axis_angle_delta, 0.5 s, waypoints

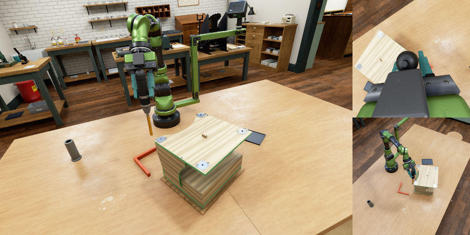R 415 -165 1133, 50 -18 -85, -34 -94 -1, 36. Camera 957 -238 1350, -83 26 -50, 35 93 -9

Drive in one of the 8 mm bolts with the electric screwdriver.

position: 0.1 0.3 0.0; rotation: -0.62 -0.46 0.63 0.2; gripper: 2.6
